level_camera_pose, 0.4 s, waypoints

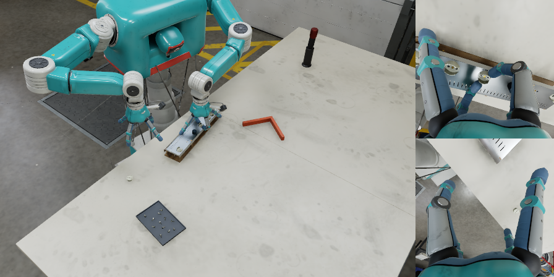R -243 972 1029, 0 100 1, -50 0 -87, 124, tips 0 -69 124, 90 0 114, 0 69 124, -93 0 112. L -23 1052 1149, 0 100 0, 56 0 -83, 21, tips 0 18 111, 91 0 113, 0 -17 111, -93 0 111. Base. Camera 1091, 0 70 71, 100 0 0
R439743507500600501450500413124t500500500i500500500m500500500r500500500 L494763537500600500556500417021t500500500i500500500m500500500r500500500 B500500500

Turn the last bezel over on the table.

R436748496500600500415500447123t500501500i504500497r499500499 L497756541500600500556500417030t500504500i504500497m500495500r498500498
